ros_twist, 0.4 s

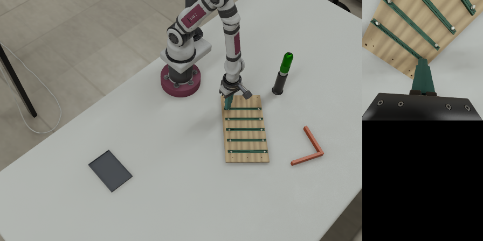R 242 24 38, 1 0 -100, -15 -99 0, 0. Camera 769 -769 1345, -39 39 -83, 71 71 0

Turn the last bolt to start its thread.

twist: {linear: {x: 0.004, y: -0.001, z: -0.009}, angular: {x: 0.00, y: 0.00, z: 0.00}}
gripper: {position: 0.000}
